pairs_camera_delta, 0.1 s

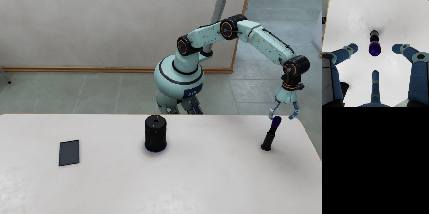R 539 28 1285, 1 75 66, 1 66 -75, 81, tips 0 -50 146, 41 24 146, -42 24 146. Base. Camera 1109, 1 -75 -66

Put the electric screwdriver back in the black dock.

position x=+1 y=-3 z=-3 rotation rx=+0.1 ry=+0.0 rz=+0.1 grip=+3 thumb thumb_x=+0 thumb_y=+0 thumb_z=+0 index index_x=+2 index_y=+1 index_z=+0 middle middle_x=-2 middle_y=+1 middle_z=+0 | base forward=+0 left=+0 turn_left=+0.0
